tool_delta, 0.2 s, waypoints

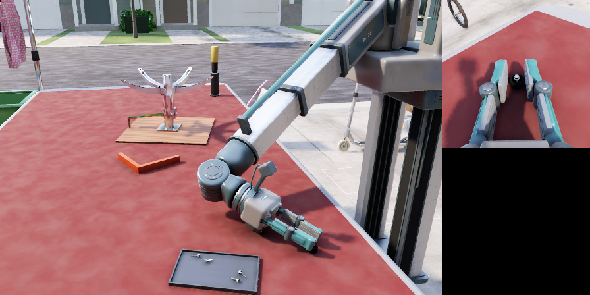R 167 428 636, 80 25 -55, -57 0 -82, 20. Base. Camera 456, 0 36 93, 100 0 0

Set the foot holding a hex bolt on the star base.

R505500495500500500500
